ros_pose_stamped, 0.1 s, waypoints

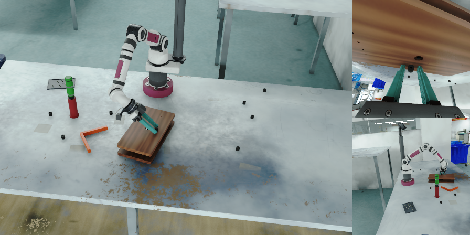R 436 49 80, 0 70 -71, -100 0 0, 30. Camera 1758 244 1191, -79 -6 -62, -11 99 4
pose: {position: {x: 0.4356, y: 0.0487, z: 0.0797}, orientation: {x: -0.654, y: 0.653, z: 0.268, w: 0.270}}
gripper: {position: 0.0304}

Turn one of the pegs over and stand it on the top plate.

pose: {position: {x: 0.4356, y: 0.0479, z: 0.0792}, orientation: {x: -0.653, y: 0.656, z: 0.264, w: 0.271}}
